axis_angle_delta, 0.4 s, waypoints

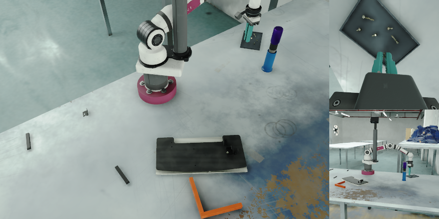R -399 372 29, -1 -1 -100, 85 52 -1, 6. Camera 812 264 857, -63 -18 -76, -21 98 -6

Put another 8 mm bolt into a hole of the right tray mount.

position: 0.1 0.1 -0.2; rotation: 0.01 -0.01 1.00 34.0; gripper: 0.0
